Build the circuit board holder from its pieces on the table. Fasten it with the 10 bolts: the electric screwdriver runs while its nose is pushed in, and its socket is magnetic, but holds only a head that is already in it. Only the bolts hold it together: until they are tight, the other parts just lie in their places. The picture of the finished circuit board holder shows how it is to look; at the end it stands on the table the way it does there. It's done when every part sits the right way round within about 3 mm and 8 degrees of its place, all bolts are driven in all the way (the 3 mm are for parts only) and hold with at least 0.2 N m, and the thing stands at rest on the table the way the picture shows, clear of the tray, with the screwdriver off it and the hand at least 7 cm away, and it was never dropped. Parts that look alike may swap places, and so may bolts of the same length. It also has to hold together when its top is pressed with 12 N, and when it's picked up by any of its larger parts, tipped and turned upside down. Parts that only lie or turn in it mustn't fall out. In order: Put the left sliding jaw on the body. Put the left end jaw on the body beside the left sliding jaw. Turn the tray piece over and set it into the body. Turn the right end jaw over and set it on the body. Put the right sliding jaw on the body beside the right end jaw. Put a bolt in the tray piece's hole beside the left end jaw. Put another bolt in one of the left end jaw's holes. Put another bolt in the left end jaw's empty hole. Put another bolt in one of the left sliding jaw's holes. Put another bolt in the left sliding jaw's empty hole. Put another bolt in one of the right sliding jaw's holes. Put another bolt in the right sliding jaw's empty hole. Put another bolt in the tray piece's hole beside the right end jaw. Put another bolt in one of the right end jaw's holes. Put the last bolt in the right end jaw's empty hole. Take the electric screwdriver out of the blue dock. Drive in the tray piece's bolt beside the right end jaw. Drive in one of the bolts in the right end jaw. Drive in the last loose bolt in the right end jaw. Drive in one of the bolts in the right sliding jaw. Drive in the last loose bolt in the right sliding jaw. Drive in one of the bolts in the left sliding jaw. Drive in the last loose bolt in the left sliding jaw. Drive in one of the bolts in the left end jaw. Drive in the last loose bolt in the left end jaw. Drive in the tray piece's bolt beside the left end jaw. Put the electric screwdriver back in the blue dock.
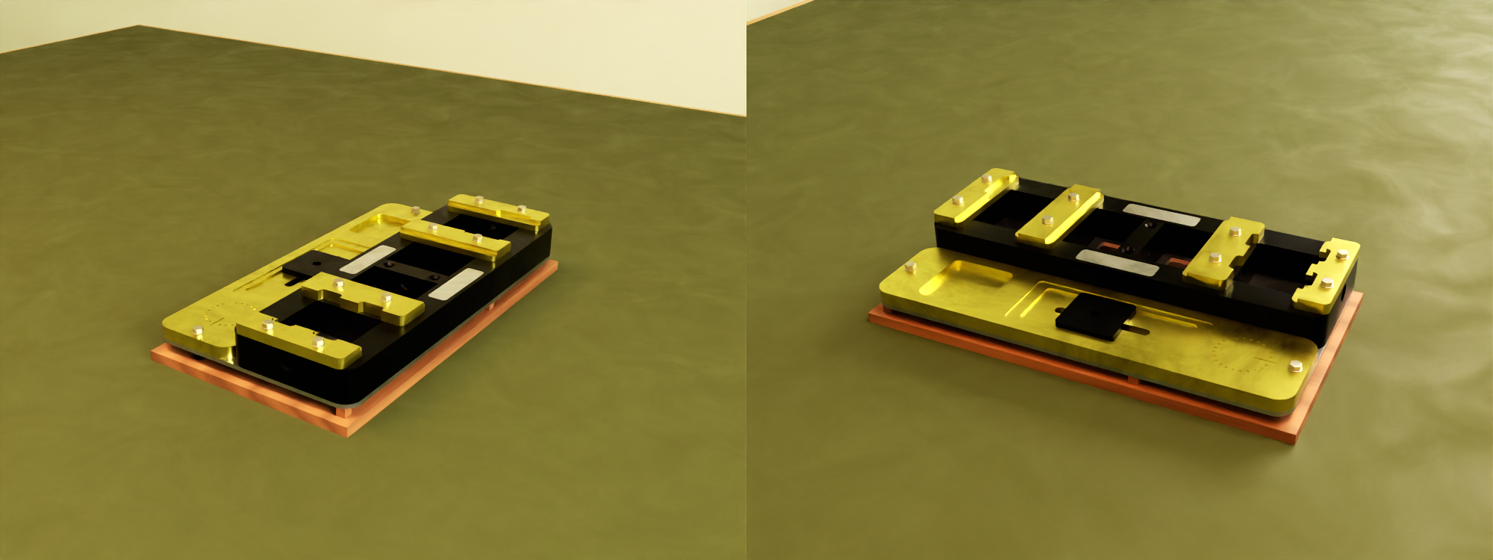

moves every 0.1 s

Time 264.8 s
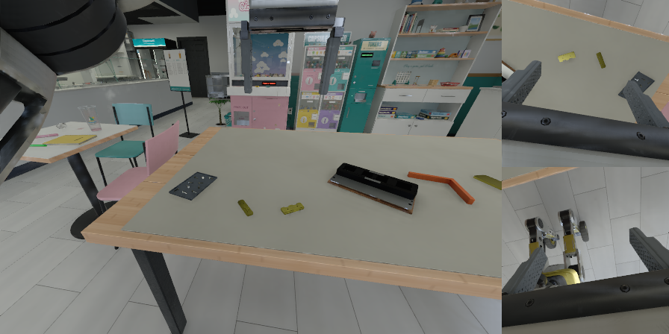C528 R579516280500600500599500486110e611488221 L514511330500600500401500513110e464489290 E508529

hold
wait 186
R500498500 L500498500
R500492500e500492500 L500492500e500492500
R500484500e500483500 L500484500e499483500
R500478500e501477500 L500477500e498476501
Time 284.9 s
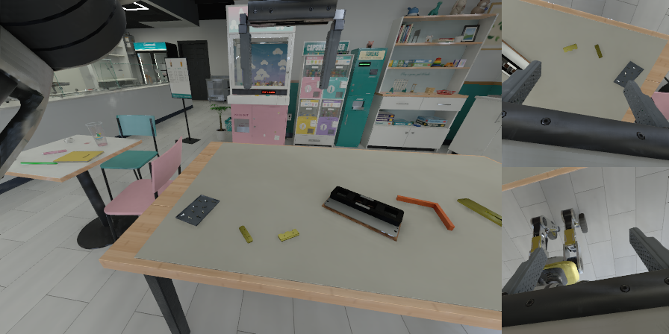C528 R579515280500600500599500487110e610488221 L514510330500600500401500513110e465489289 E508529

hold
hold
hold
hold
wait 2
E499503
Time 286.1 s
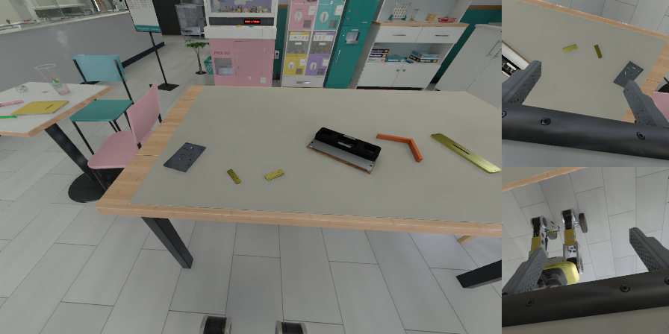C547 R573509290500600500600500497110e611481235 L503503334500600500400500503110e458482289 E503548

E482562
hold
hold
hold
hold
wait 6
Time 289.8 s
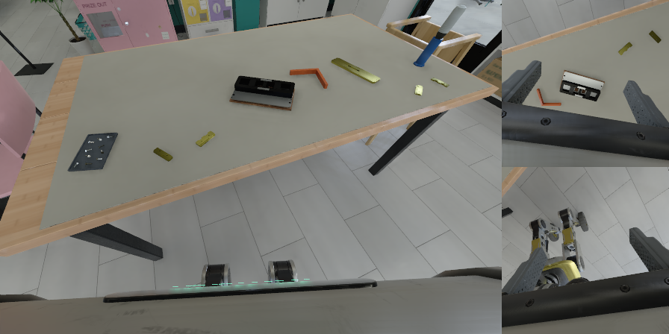C555 R575506291500600500600500496110e616484241 L509499333503600502401502513110e473480280 E497556

hold
hold
L500501500
hold
L500499500
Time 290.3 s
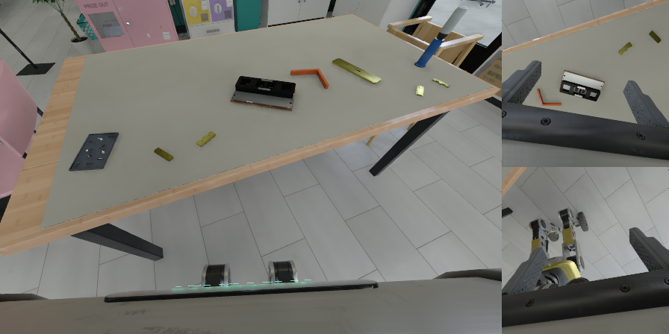C555 R575506290500600500600500495110e616484241 L510499333503600502401503514110e473480281 E497556

hold
L500500500500500500500
hold
hold
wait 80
L500501500
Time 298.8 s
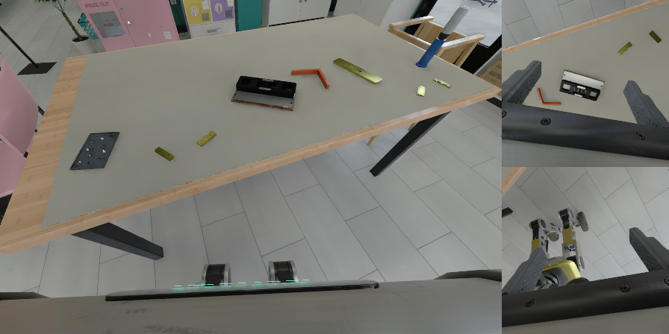C555 R575506290500600500600500495110e616484240 L510498333503600502401503514110e474481281 E498556

L497502499
L494502498
L492500498500499500500
L492501499e485492499
L493502500
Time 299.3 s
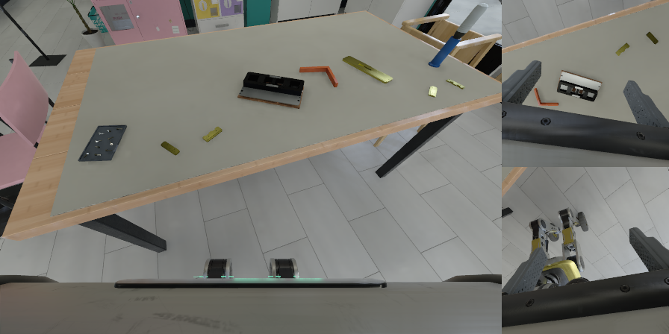C556 R578506287500600500600500491110e617484236 L511499333503600502401503517110e469475280 E500557

L492502500
L492502499
L492502499e485496501
L489504499500499500500
L486507500e477496502
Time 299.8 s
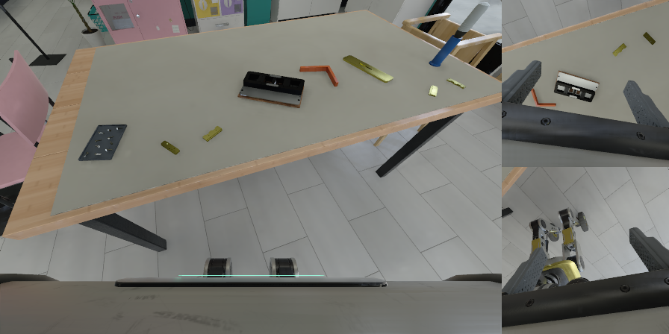C556 R578506287500600500600500491110e617484236 L506500332503600502401503516110e461472280 E500557

L482508499500499500500
L479510499500499500500
L478511498500499500500
L479512498499498500500
L479512498
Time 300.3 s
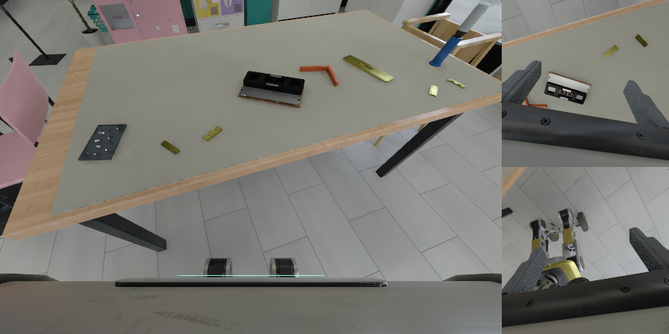C556 R578506287500600500600500491110e617484236 L496506331503600502401503514110e447469279 E500557

L477515498500499501500
L472521497500498501500
L467526495e461504499
L464531494500498500500
L463534493499497500500e456511498
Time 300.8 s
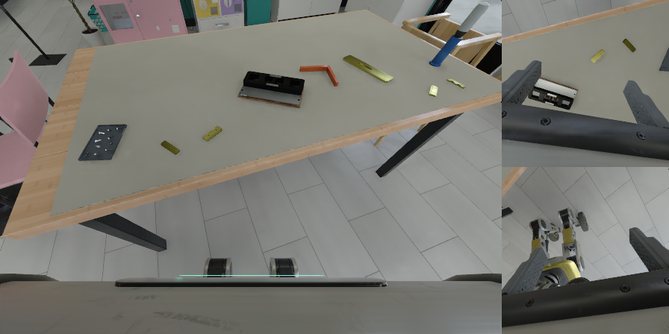C556 R578506287500600500600500491110e617484236 L480518329502600502401502511110e428470277 E500557

L462535491499497501500
L462535491500497501500
L463535491500497500500e460520496
L464535493499497500500
L463535494499497501500e465525496
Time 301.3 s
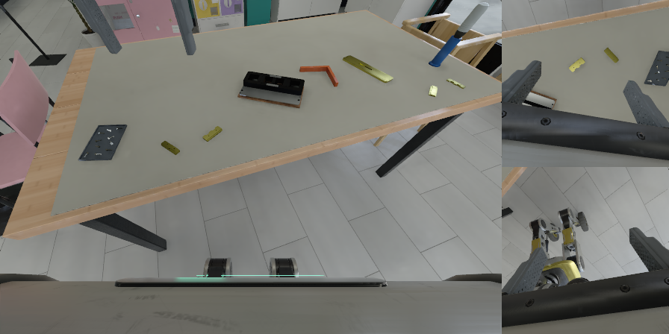C556 R578506287500600500600500491110e617484236 L460538324502600501400502505110e407479274 E500557

L462535494499497501500e464530495
L462535493
L462535493500498500500e467533490
L464534493500497501500
L467532493500497501500e474533488
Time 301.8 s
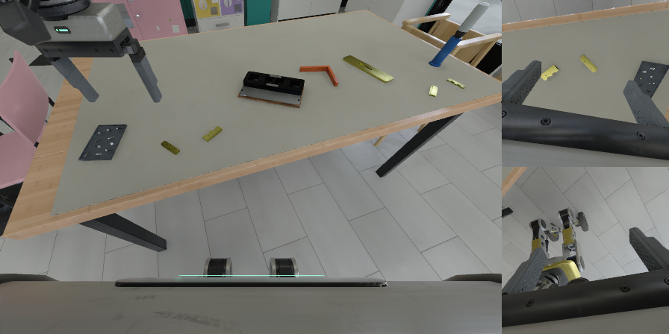C556 R578506287500600500600500491110e617484236 L440557321501600500400501500110e389496269 E500557

L475524494
L483516496499499500500
L492507498
L497502500
hold
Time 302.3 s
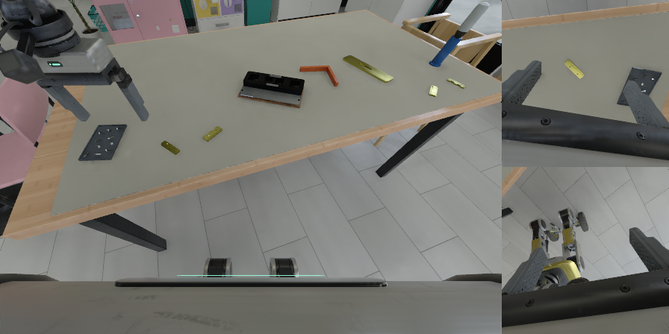C556 R578506287500600500600500491110e617484236 L431564319501600499400501499110e383503266 E500557

L500500500
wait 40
R501500500500501500500
R503501500500503500500
R505503501501506500500
R508505502501510500500e502503495
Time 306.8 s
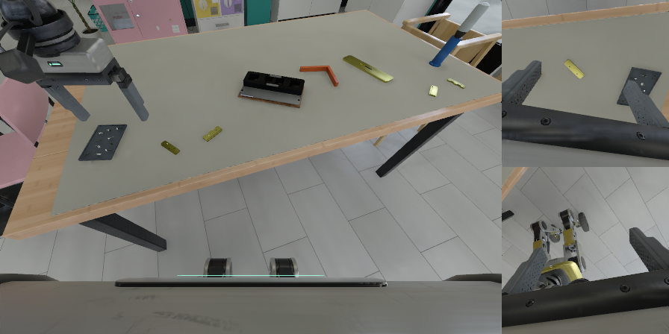C556 R579507288500600501599500486110e617485236 L432564319501600499400501499110e383503266 E500557

R511507502501513500500
R514508502501516501500e504506491
R517510502501519501500
R520512502501522501500e505508489
R521515503501525501500
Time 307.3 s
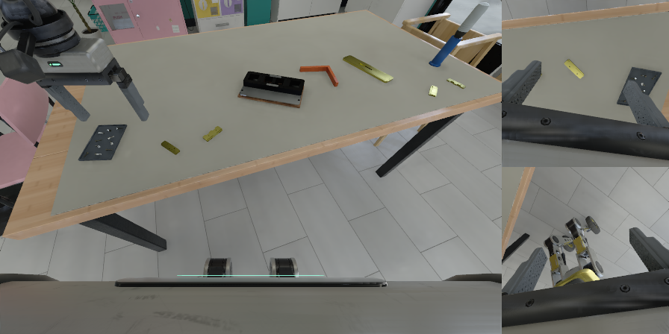C556 R587512289499600503590502456110e620488231 L432564319501600499400501499110e383503266 E500557

R522517502501527501500e506512488
R523520502501528501500e505513488
R524522502501529502500
R523524501500530502500e507517490
R522527502500530502500
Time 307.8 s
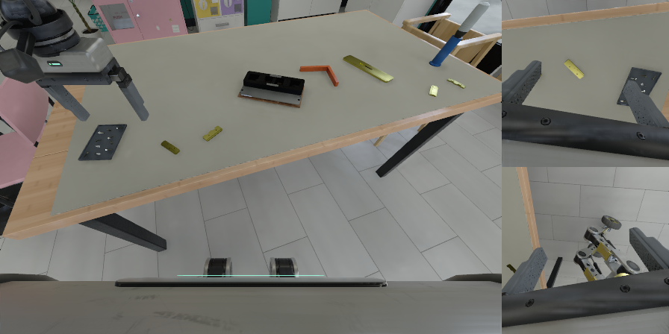C556 R599523290498600505554505416110e623497226 L432564319501600499400501499110e383503266 E500557

R520529502499531502500
R518532502499530502500e506519494
R516533502499530502500e507520495
R513533502498529502500e507521498
R509534503498528502500e506520500
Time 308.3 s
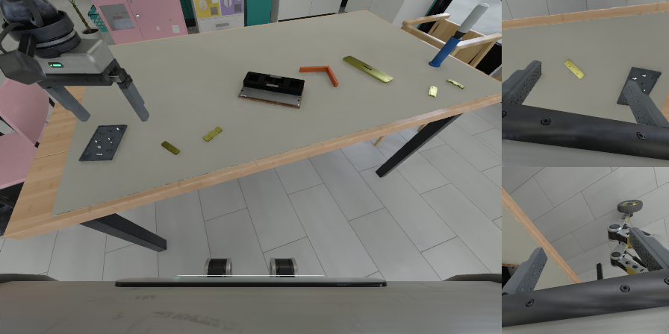C556 R608540291496600504501504400110e627508223 L432564319501600500400501499110e383503266 E500557

R506534504498526501500e505521501
R504533505498525501500e504519503
R502532505498523501500e504519505
R499530505498522500500e504517506
R497529505498520500500e503515507
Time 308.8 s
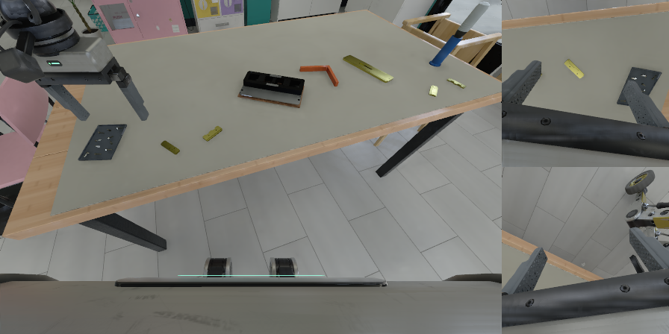C556 R610558294495600502456500410110e629517224 L432564319501600500400501499110e383503266 E500557

R496527505498518499500e503513507
R495524505498516499500e502512508
R494521505499515499500
R494519504499513499500e502509507
R495515504500511499500
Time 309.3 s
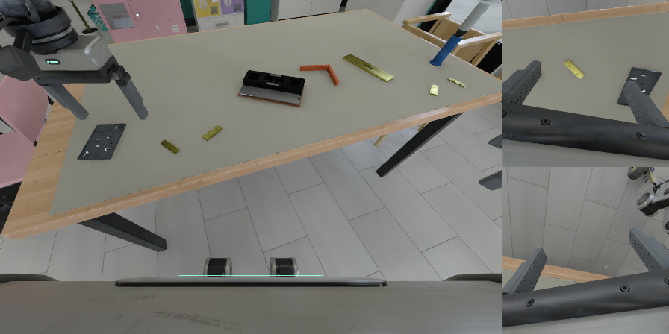C556 R607570297497600500431498427110e631523228 L432563319501600500400501499110e383503265 E500557

R495513504500510499500e501507507
R495512503499508499500
R496509503500506499500
R498506502500504499500
R499504500500503499500
